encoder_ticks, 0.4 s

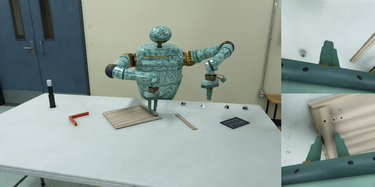R joints 102 25 -97 103 -131 104 21, 505 -89 43, 4 -6 -100, 42 -90 7, 30. L joints 135 46 -128 101 -97 85 51, 540 270 123, 1 0 -100, 49 -87 0, 0. Torso joints 194. Base. Camera 1827 -200 578, -95 3 -30, 3 100 -2
3206,2336,948,3215,562,3234,2282,30,3585,2569,596,3201,944,3019,2625,0,194,0,0,2048

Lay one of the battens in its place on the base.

3180,2359,971,3204,586,3205,2266,25,3585,2570,596,3201,944,3018,2625,0,194,0,0,2048
